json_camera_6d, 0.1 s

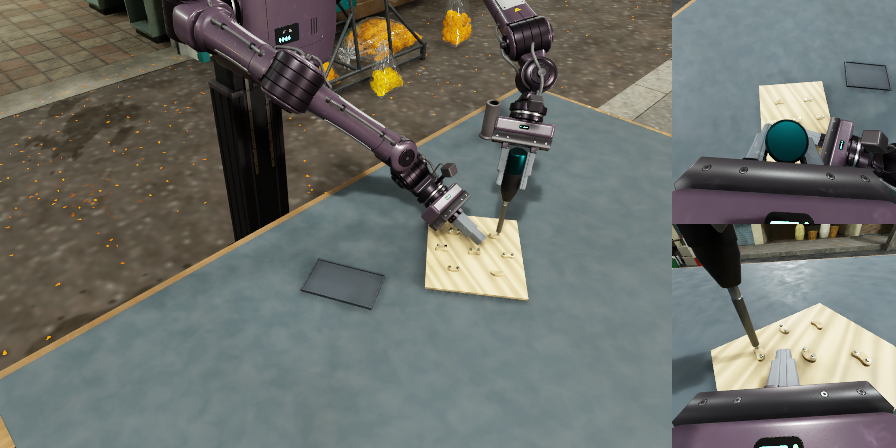R 307 29 1142, 70 70 -13, -62 50 -60, 0. L 350 -84 1057, -19 97 11, -94 -22 27, 35. Base. Camera 772, -1 -77 -64
{"right": {"position": [0.307, 0.029, 1.142], "rotation": [0.359, -0.501, -0.787, -0.620, 0.502, -0.603], "gripper": 0.000}, "left": {"position": [0.350, -0.084, 1.057], "rotation": [-0.286, 0.050, -0.957, -0.938, -0.217, 0.269], "gripper": 0.035}, "base": [0.000, 0.000, 0.000]}

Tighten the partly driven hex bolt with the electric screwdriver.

{"right": {"position": [0.305, 0.035, 1.148], "rotation": [0.378, -0.488, -0.787, -0.617, 0.501, -0.607], "gripper": 0.000}, "left": {"position": [0.350, -0.083, 1.058], "rotation": [-0.286, 0.050, -0.957, -0.938, -0.217, 0.270], "gripper": 0.000}, "base": [0.000, 0.000, 0.000]}
